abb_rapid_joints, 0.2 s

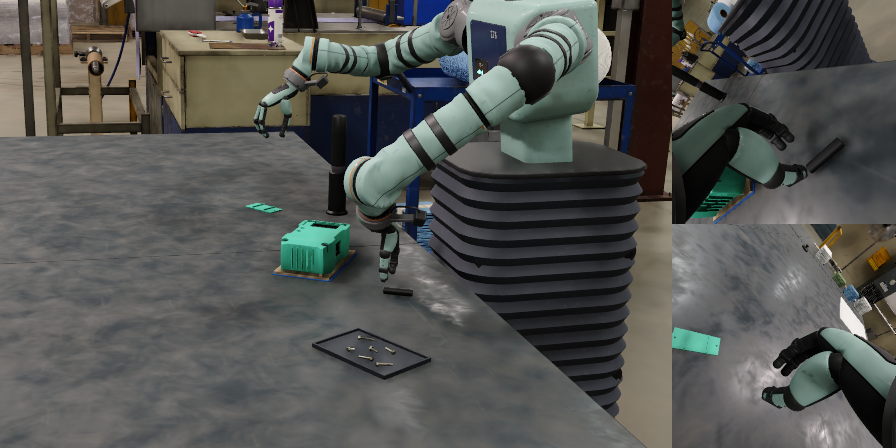R joints 31 66 -25 119 70 -87 73, 491 -300 151, 0 0 -100, 100 0 0, 24, tips 13 21 105, 20 57 105, 5 58 105. L joints 67 74 -94 76 -63 79 35, 419 374 37, 0 0 -100, 43 90 0, 30, tips 13 -19 105, 20 -61 106, 5 -61 105. Torso joints 245. Base. Camera 894 1883 566, -24 -93 -27, -97 24 3
T_ROB_R: MoveAbsJ [30.8,65.6,-24.9,118.6,69.6,-87.3,72.9], vmax, fine, tool0;
T_ROB_R: g_MoveTo 24.1;
T_ROB_R: Set_thumb [12.5,20.9,104.7];
T_ROB_R: Set_index [19.7,57.5,105.2];
T_ROB_R: Set_middle [5.2,57.8,105.3];
T_ROB_L: MoveAbsJ [67.4,73.5,-94.4,75.8,-63.3,79.1,35.0], vmax, fine, tool0;
T_ROB_L: g_MoveTo 29.6;
T_ROB_L: Set_thumb [12.8,-18.5,104.6];
T_ROB_L: Set_index [20.1,-60.8,105.7];
T_ROB_L: Set_middle [5.1,-60.7,105.4];
Set_torso [245.4];
Set_base [0.0,0.0,0.0];

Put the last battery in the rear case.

T_ROB_R: MoveAbsJ [30.8,65.6,-24.9,118.5,69.6,-87.3,72.8], vmax, fine, tool0;
T_ROB_R: g_MoveTo 24.6;
T_ROB_R: Set_thumb [12.7,20.5,104.7];
T_ROB_R: Set_middle [5.2,57.9,105.3];
T_ROB_L: MoveAbsJ [65.6,73.0,-94.5,73.1,-63.0,79.8,31.9], vmax, fine, tool0;
T_ROB_L: g_MoveTo 29.8;
T_ROB_L: Set_thumb [12.9,-18.2,104.7];
T_ROB_L: Set_middle [5.1,-60.8,105.3];
Set_base [0.1,-0.1,0.0];
